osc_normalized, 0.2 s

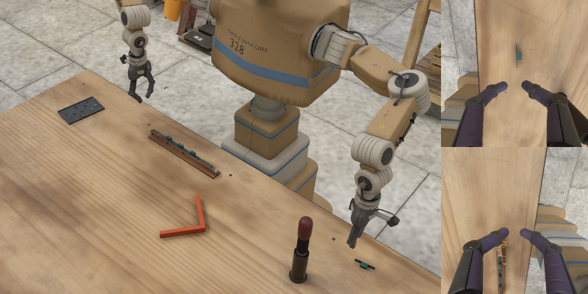R 332 -296 111, -1 -1 -100, -100 -1 1, 18, tips 0 -18 146, 0 17 147. L 360 573 81, 0 -1 -100, 99 16 0, 24, tips 0 21 146, 0 -20 146. Base. Camera 1222 883 1178, -55 -50 -67, -67 74 -1

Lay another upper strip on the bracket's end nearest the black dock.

[0.000, 0.003, 0.001, 0.000, 0.000, 0.000, 0.70, 0.000, 0.000, 0.000, 0.000, 0.000, 0.000, 0.000, 0.140, -0.107, 0.001, -0.001, 0.009, 0.63, 0.000, 0.000, 0.000, 0.000, 0.000, 0.000, 0.000, 0.000, 0.000]
